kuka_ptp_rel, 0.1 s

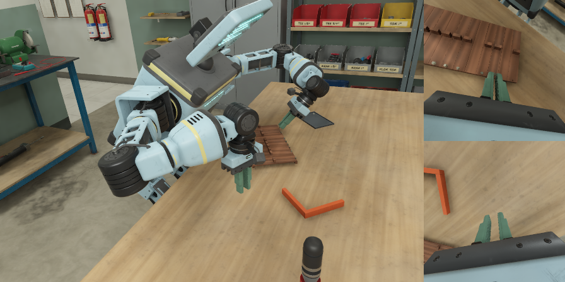R joints 130 70 -80 123 -81 100 79, 429 -330 107, 0 0 -100, -42 -91 0, 17. L joints 130 56 -103 109 130 -87 -101, 385 222 36, -57 -33 -75, -51 86 1, 6. Torso joints 263. Base. Camera 734 -1055 674, -42 78 -47, 90 44 -7

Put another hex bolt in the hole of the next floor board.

L: PTP_REL {A1 -0.17, A2 -0.32, A3 0.03, A4 -0.20, A5 -0.09, A6 -0.01, A7 -0.14}
L: GRIP(0.0)
